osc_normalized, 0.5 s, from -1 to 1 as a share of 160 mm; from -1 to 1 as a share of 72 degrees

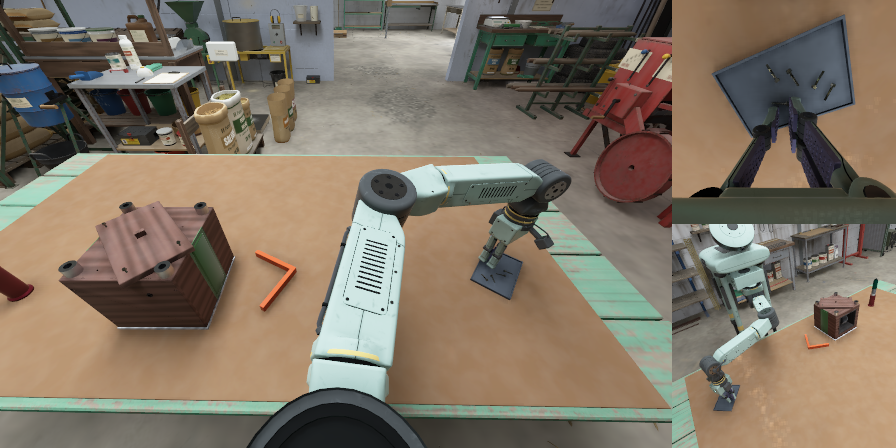R 683 -421 25, 0 0 -100, -50 86 0, 12. Base. Head 0 43. Camera 239 0 562, 73 0 -68, 0 -100 0

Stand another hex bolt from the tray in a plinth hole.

[0.001, 0.011, 0.035, 0.003, 0.001, 0.001, 0.66, 0.000, 0.000, 0.000, 0.000, 0.000]
